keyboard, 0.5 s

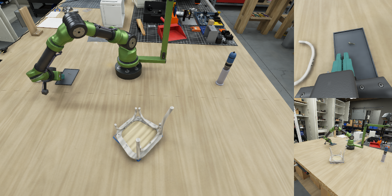R -491 634 743, 3 67 74, 100 -1 -3, 6. Camera 656, 3 73 68, 100 -3 0

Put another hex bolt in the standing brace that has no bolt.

> d12 r55 s7 k1 q2 l1 x6
